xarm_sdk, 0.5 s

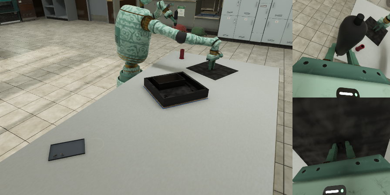R 529 -566 777, 0 0 -100, -96 -27 0, 26. L 472 11 1059, 56 -48 -67, -65 -76 0, 35. Base. Camera -533 -1861 1407, 30 81 -50, 94 -35 0
right.set_servo_cartesian([528.8, -565.7, 776.8, -179.9, 0.0, -74.3])
right.set_gripper_position(202)
left.set_servo_cartesian([472.4, 10.9, 1059.4, 179.8, -47.9, -40.1])
left.set_gripper_position(269)
base.move(0.0, 0.0, 0.0)

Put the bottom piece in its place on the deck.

right.set_servo_cartesian([528.8, -565.7, 783.7, -179.8, 0.0, -74.4])
right.set_gripper_position(1)
left.set_servo_cartesian([472.0, 11.3, 1060.4, 179.8, -48.0, -40.1])
left.set_gripper_position(199)
